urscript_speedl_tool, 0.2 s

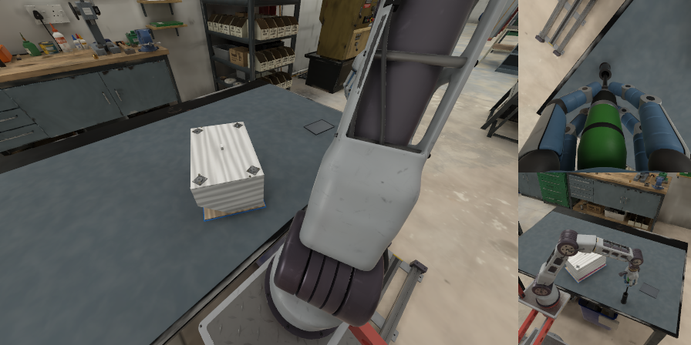R 338 268 617, 0 100 1, -100 0 7, 8, tips 20 -11 145, 18 13 146, -18 10 145, -18 -10 145. Base. Camera 535, 0 72 70, 100 0 0

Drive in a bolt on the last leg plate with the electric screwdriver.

speedl(in_tool([0.001, 0.003, -0.046, 0.00, 0.00, 0.00]), a=5)
rq_move(255)
set_thumb([0.000, 0.000, 0.000])
set_index([0.000, 0.000, 0.000])
set_middle([0.000, 0.000, 0.000])
set_ring([0.000, 0.000, 0.000])
set_base([0.000, 0.000, 0.00])
